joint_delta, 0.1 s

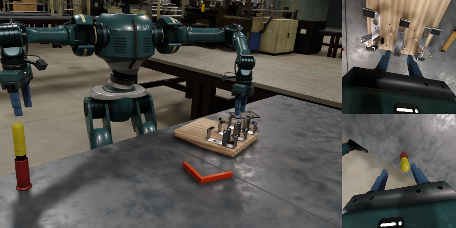R joints 97 63 -92 62 -84 96 -64, 507 -502 1025, 0 8 -100, 90 -44 -4, 64. L joints 101 56 -116 88 -83 74 -124, 498 349 920, 0 1 -100, -44 90 1, 45. Torso joints 409. Base. Camera 1533 -563 1353, -83 46 -33, 47 88 5

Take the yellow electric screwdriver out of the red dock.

R500497489490460486519500 B500500500
